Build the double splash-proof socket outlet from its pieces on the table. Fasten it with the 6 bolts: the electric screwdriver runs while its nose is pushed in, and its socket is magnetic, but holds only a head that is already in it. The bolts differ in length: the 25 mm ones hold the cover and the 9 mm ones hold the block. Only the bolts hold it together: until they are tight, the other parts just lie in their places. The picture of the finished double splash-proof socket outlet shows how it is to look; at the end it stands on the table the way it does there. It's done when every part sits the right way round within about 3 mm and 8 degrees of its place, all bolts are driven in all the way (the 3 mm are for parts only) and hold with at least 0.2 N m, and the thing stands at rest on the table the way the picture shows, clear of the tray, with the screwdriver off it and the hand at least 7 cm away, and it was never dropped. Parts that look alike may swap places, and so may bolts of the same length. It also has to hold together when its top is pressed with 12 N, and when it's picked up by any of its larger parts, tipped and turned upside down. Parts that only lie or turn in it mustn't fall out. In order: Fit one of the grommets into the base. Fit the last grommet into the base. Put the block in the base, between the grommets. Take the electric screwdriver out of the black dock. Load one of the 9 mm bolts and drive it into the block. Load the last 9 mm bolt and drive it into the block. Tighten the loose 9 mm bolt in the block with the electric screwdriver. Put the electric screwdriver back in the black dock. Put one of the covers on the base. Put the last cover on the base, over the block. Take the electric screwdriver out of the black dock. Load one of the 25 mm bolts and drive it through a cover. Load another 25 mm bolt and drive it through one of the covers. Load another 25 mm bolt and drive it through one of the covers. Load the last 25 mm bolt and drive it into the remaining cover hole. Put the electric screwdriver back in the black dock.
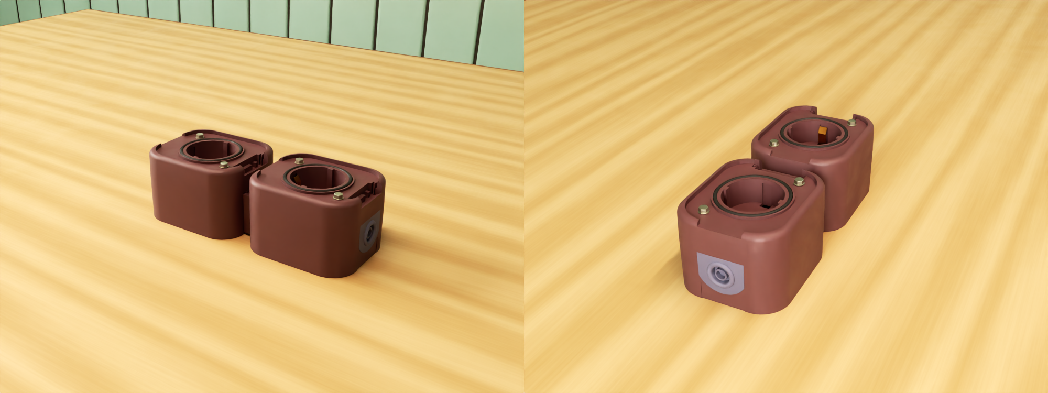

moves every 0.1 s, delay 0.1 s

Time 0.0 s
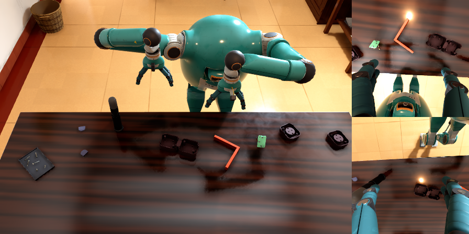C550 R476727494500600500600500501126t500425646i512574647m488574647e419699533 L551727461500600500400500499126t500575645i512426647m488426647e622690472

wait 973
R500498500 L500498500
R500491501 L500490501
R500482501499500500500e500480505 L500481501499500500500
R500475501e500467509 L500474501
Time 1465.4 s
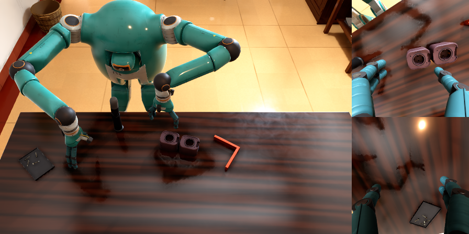C550 R398766427500600499473499404126t500427646i512572647m488572647e345700479 L487754461500600500587500451101t500560646i512441647m488441647e552683495

hold
hold
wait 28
Rt500503500i500498500m500498500 Lt500499500i500501500m500501500
Rt500504501i500497501m500496501 L499497500500504500500
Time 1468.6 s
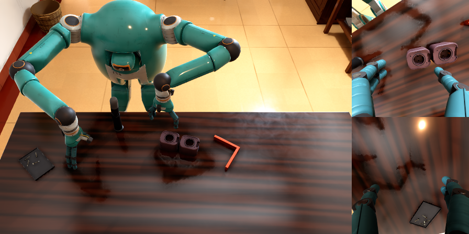C550 R398766427500600499473499404126t500425645i512573647m488574646e345700479 L487754461500600500587500451101t500560646i512441647m488441647e552683495

Rt500510504i500492503m500492503 L496493501500509500500t500496500i500503500m500502500
Rt500520505i500484504m500484504 L489485503500517500500i500502500m500501500
Rt500524504i500481504m500481504 L480478506500524500500t500489501i500507501m500506501
Rt500525502i500481503m500481503 L470474509500527500500t500481500i500514501m500514501
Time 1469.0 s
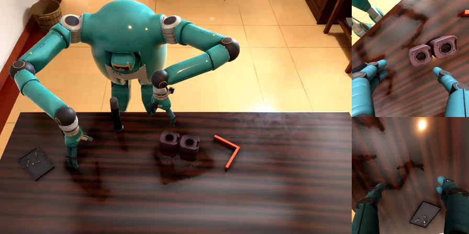C550 R398766427499600499473499404105t500440650i512562650m488562650e345700479 L483749462500600500576500435096t500556646i512444647m488443647e551682494

Rt500518500i500485501m500485501 L464473511500528500500t500476499i500518501m500518501
Rt500512498i500489499m500489499 L461472512500526500500t500476497i500519499m500520499
Rt500509497i500491498m500491498 L460473512500524500500t500480496i500517498m500518498
Rt500509496i500491497m500491497 L458476512500524500500t500515500i500493499m500493499e466486483
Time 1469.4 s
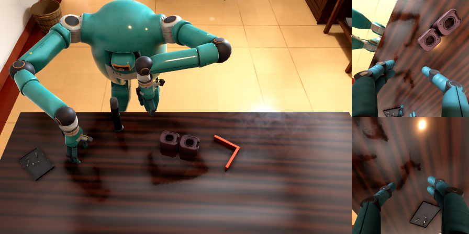C550 R398766427499600499473499404065t500462650i512544651m488544651e345700479 L467737467500600499544499410050t500530644i512463647m488463647e541678487

Rt500512494i500488496m500488496 L458478512501523500500t500510502i500498500m500499500
Rt500519492i500481494m500481494 L456481513501524500500t500518502i500489500m500489500
Rm500485494 L455485514500525500500t500504500i500499499m500499499
Rt500508496i500491496 L455490514500527500500t500506500i500495500m500495500
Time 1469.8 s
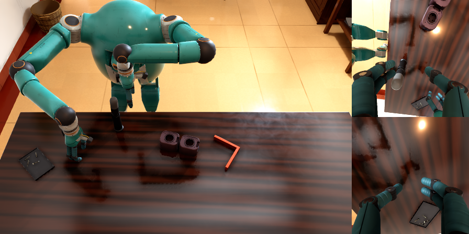C550 R398766427499600499473499404031t500479643i512527646m488527646e345700479 L449728472500600500508500400065t500541646i512459647m488460647e525673480

Rt500502498i500497497m500497497 L458494513500529501500
Rt500499498 L466503510500529501500
Rt500500498i500500498m500500498 L475509507500527500500t500501500i500499500m500499500
Rt500500498i500500498m500500498 L484511504500521500500
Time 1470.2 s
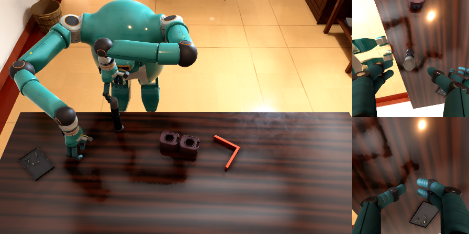C550 R398766427499600499473499404021t500483639i512521642m488521642e345700479 L432727477500600500466500406072t500545646i512456647m488456647e508673475

Rt500502497i500498497m500498497 L492510502500514501500
Rt500503497 L497506501500507501500
Rt500502497i500498498
Rt500504494i500487483m500487484
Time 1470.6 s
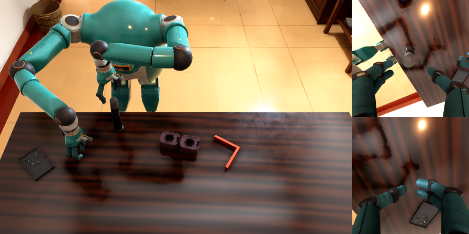C550 R398766427499600499473499404017t500485636i512519639m488519639e345700479 L429730478500600500449500414072t500545646i512456647m488456647e503676474

Rt500508485
Rt500508483i500492487m500491487
Rt500504490i500500498m500500498
Rt500501499i500500502m500500502
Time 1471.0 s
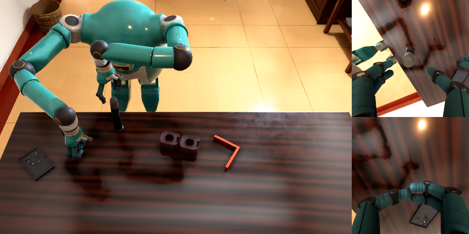C550 R398766427500600499473499404000t500494620i512508623m488507623e345700479 L429730478500600500449500414072t500545646i512456647m488456647e503676474

Rt500496508i500502507m500503507
Rt500496508i500502506
Rt500496507
hold
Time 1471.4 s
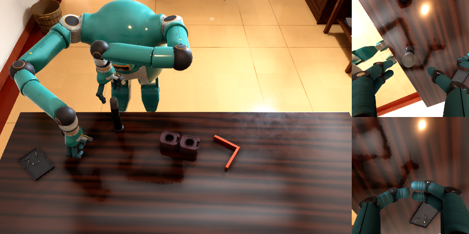C550 R398766427500600499473499404003t500491627i512510630m488510630e345700479 L429730478500600500449500414072t500545646i512456647m488456647e503676474

hold
Rt500499501
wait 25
L501503500
L503507499500500502500
L505514499500500503500t500498500i500502500m500502500
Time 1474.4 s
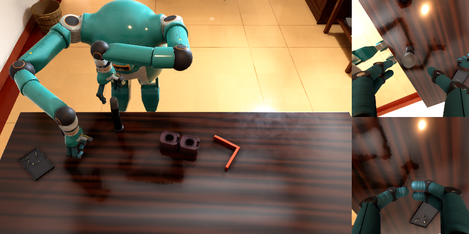C550 R398766427500600499473499404005t500489630i512511630m488511630e345700479 L429731478499600500449499414072t500545646i512456647m488456647e503677474

L506522500500500504500t500494500i500505500m500504500
L505529501500500504500t500486498i500510499m500510499
L501534501t500476495i500519497m500519497e506516498
L498535500t500476494i500520496m500520496
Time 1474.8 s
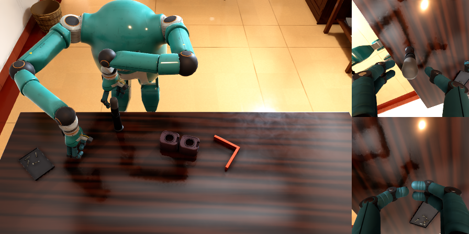C550 R398766427500600499473499404005t500489630i512511630m488511630e345700479 L431742478494600500450497414056t500536645i512463646m488462646e508683473

L497535499t500505502i500499501m500499501
L498530499t500513504i500493502m500493502
L499521500t500516504m500491502
L500511500t500505501m500497501
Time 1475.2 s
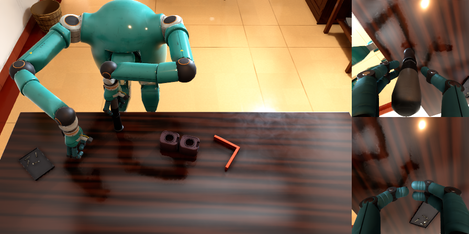C550 R398766427499600499473499404005t500489630i512511630m488511630e345700479 L430755478494600500449497414048t500533645i512468646m488467646e507690472

L500504500m500499500
hold
Lt500499500
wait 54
L500501500
L499502500
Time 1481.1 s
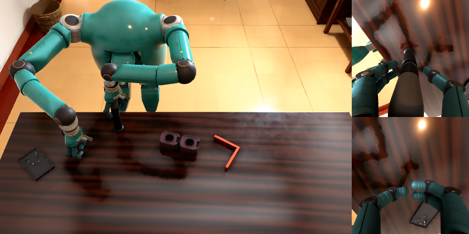C550 R398766427499600499473499404005t500489630i512511630m488511630e345700479 L430757478494600500450497414053t500536646i512466646m488466647e507692472

L499503501
L499504501
L499505501
L499506500
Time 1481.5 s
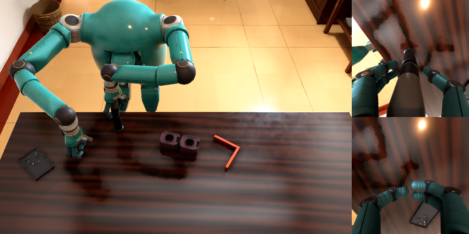C550 R398766427499600499473499404005t500489630i512511630m488511630e345700479 L429758478494600500449497414053t500536646i512466646m488466647e507693472

L500505500
L500503500
hold
L500500500
hold
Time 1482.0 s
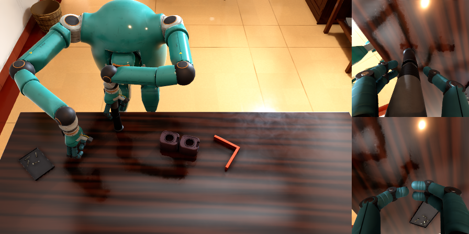C550 R398766427499600499473499404005t500489630i512511630m488511630e345700479 L429760478494600500450497414053t500536646i512466646m488466647e506694471

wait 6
Lt500494499i500505500m500505500
Lt500487499i500512500m500512500
Lm500512500
Lt500488500i500512500m500512500
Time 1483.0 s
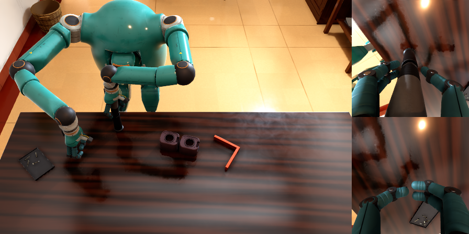C550 R398766427500600499473499404005t500489630i512511630m488511630e345700479 L429760478494600500450497414038t500528645i512473647m488472647e506694471

Lt500498500i500502500m500502500
Lt500492497i500506498m500506498
Lt500485494i500510496m500512496
Lt500482493i500513496m500514495
Li500512496
Lt500482493i500513496m500515495
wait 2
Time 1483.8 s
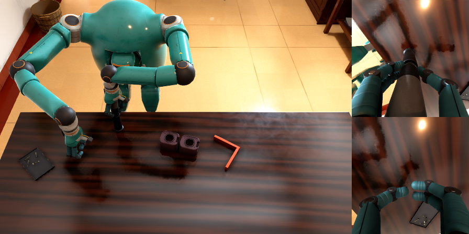C550 R398766427499600499473499404005t500489630i512511630m488511630e345700479 L429760478494600500450497414025t500521645i512480646m488479646e506694471

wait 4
L500498501
L501495501
L502484501
L502471500
L501460500
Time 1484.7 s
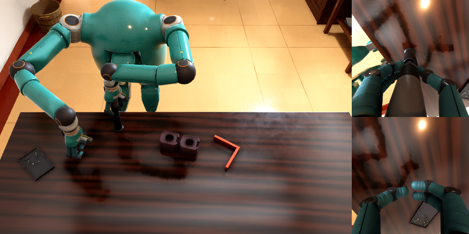C550 R398766427500600499473499404005t500489630i512511630m488511630e345700479 L430756479494600500450497414025t500521645i512480646m488479646e507692472

L501456500
L500455501
L500454501
L501455500
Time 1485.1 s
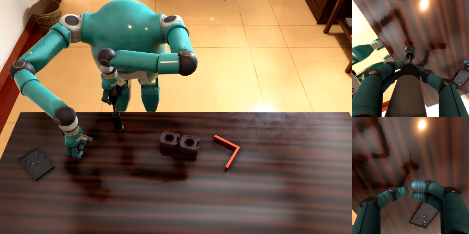C550 R398766427499600499473499404005t500489630i512511630m488511630e345700479 L430737479494600500450497414025t500521645i512480646m488479646e508682473

L502458499
L501467499
L500478500
L500489501
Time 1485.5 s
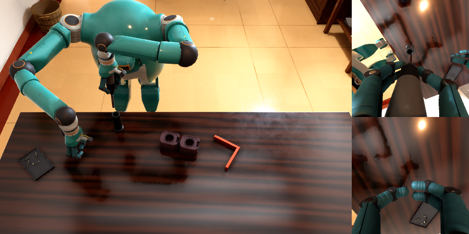C550 R398766427499600499473499404005t500489630i512511630m488511630e345700479 L431721479494600500450497414025t500521645i512480646m488479646e508673475

hold
L500499500
hold
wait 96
R500499500500501500500
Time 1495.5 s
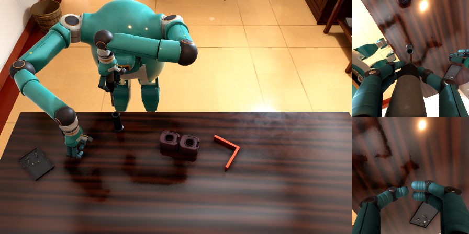C550 R398766427500600499473499404005t500489630i512511630m488511630e345700479 L431719479494600500450497414025t500521645i512480646m488479646e508672476

R498496500500506500500
R493492501500512500500
R481490504501522500500
R469490507502531500500
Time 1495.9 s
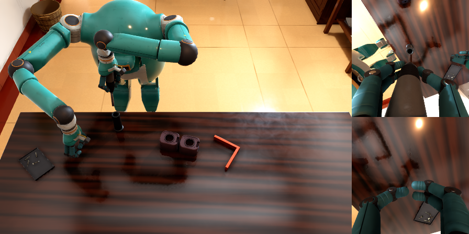C550 R396763428499600500461499408005t500489630i512511630m488511630e344699480 L431719479494600500450497414025t500521645i512480646m488479646e508672476

R457495509502532500500
R451500511501530500500
R450507511501527500500
R452512511502525500500
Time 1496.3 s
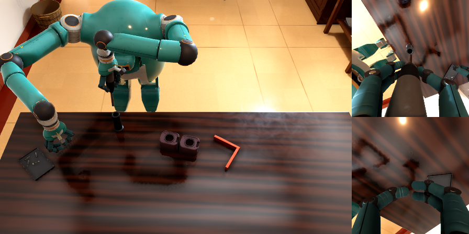C550 R377762432500600502423501436005t500489630i512511630m488511630e332697487 L431719479494600500450497414025t500521645i512480646m488479646e508672476

R452515510502525500500
R452517510501525501500
R454520510501525501500
R456523509502526501500
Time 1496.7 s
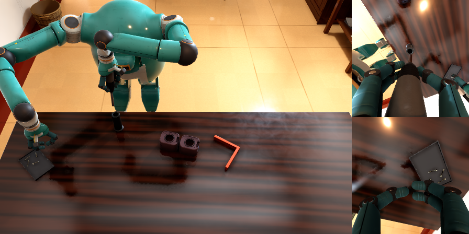C550 R356769436501600504405502470005t500489630i512511630m488511630e320698497 L431719479494600500450497414025t500521645i512480646m488479646e508672476

R462528507502528501500e490504512
R469530506502529502500
R481524503501523502500
R491518502501515501500
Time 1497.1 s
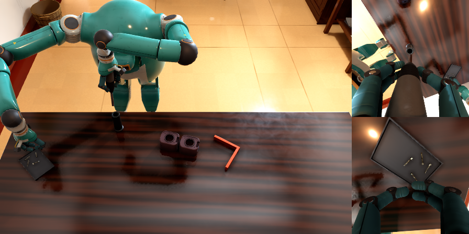C550 R341781440501600507401500511005t500489630i512511630m488511630e315700503 L431719479494600500450497414025t500521645i512480646m488479646e508672476

R497508501500508500500
hold
Li500512496
hold
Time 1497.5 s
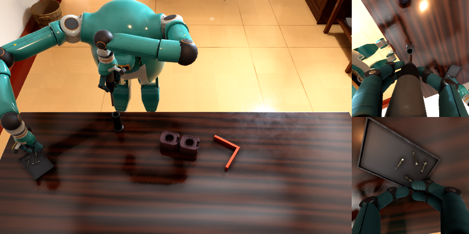C550 R339784440502600507402500522005t500489630i512511630m488511630e315702503 L431719479494600500450497414025t500521645i512480646m488479646e508672476

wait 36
R500501500
R501505500
R501509500500499500500
R500512500
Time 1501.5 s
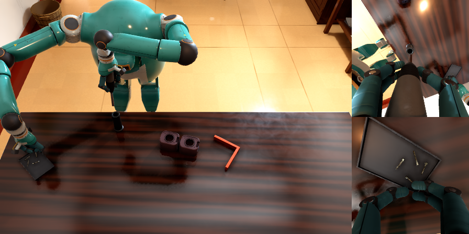C550 R340786440502600507402500521005t500489630i512511630m488511630e315703503 L431719479494600500450497414025t500521645i512480646m488479646e508672476

R500512500500499500500
R500510501
R500506501
hold
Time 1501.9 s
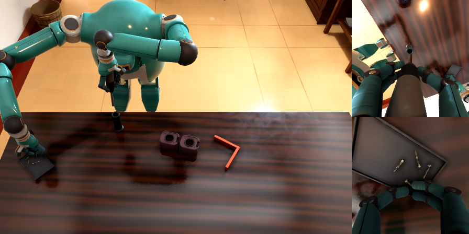C550 R340790440502600507402500520005t500489630i512511630m488511630e316705502 L431719479494600500450497414025t500521645i512480646m488479646e508672476

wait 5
R500500500 Lm500515495
R500501500
hold
R500502500
hold
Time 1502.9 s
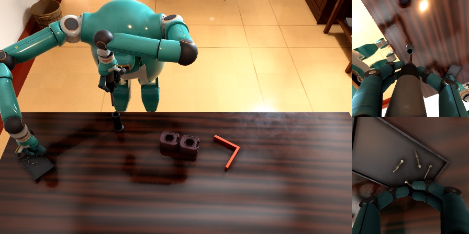C550 R340791440502600507402500520005t500489630i512511630m488511630e316706502 L431719479494600500450497414025t500521645i512480646m488479646e508672476

R500501500
R500501500t500505500i500495500m500495500
R500502501
Rt500505500i500495500m500495500
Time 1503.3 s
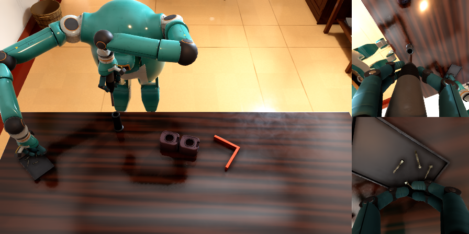C550 R340791440502600507402500520004t500489630i512510631m488510631e316706502 L431719479494600500450497414025t500521645i512480646m488479646e508672476

Rt500500499i500499500m500499499
R500501500t500502499i500498500m500498499
Rt500504497i500497498m500497498
Rm500496498
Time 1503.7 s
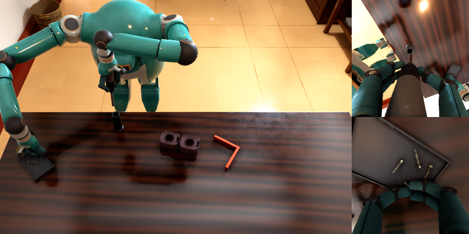C550 R340792440501600507402500520000t500493629i512505630m488506630e316706502 L431719479494600500450497414025t500521645i512480646m488479646e508672476

Rt500502498i500498499m500498499
Rt500501500i500499500m500499500 Li500512497
Re498511503
hold
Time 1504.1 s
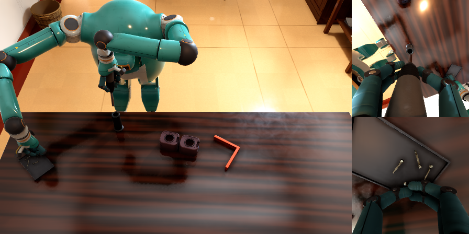C550 R340792440501600507402500520000t500495628i512504629m488504629e316706502 L431719479494600500450497414025t500521645i512480646m488479646e508672476

Rt500502499 Li500512496
hold
R500501500
hold
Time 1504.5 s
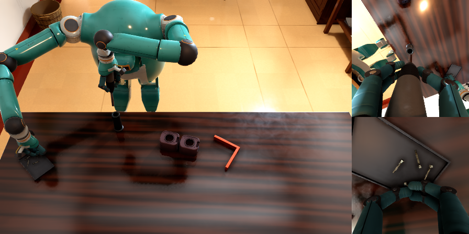C550 R340792440501600507402500520000t500495628i512505629m488504630e315709503 L431719479494600500450497414025t500521645i512480646m488479646e508672476

hold
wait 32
R500499500 L500497499500502501500
R500496500 L501494498500505503500
R502485499500499500500 L501490496500509507500
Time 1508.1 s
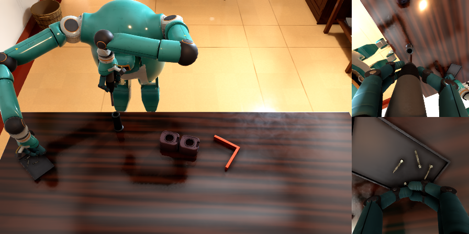C550 R340792440501600507402500520000t500495628i512505630m488504630e315709503 L431718478493600500448496415025t500521645i512480646m488479646e508672476

R505473500500498499500 L502488493500514510500
R513467502498493493500 L503489489499517512500
R522466503496486485500 L504493485497518512500
R530470504495483482500 L504497480496518513500e522515503
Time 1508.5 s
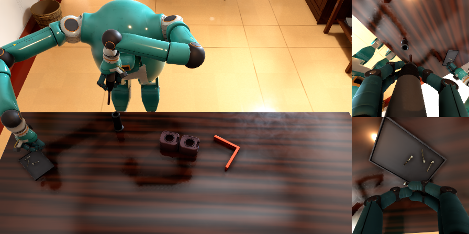C550 R344780440508600505401508512000t500495628i512505630m488504630e313704505 L431714475478597502432486428025t500521645i512480646m488479646e515676476

R535476504494483482500 L504500477496517513500
R539482503493484483500 L504504474495517513500
R542486504493485484500 L504508473495517513500
R544487503492486485500 L504509472494517513500
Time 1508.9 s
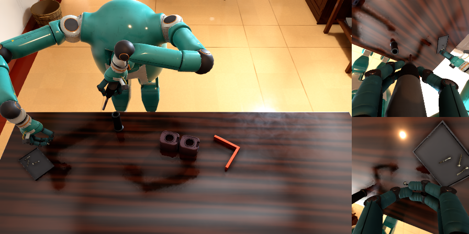C550 R361770442533594500407533485000t500495628i512505630m488504630e311702509 L432715464460592504420467450024t500521645i512480646m488479646e524684477

R545490504491487485500 L504510471492516513500
R546492505490487485500 L504512470491516513500
R544494506490487485500 L504512471491515513500
R543495506489488485500e501511499 L504512473491514513500
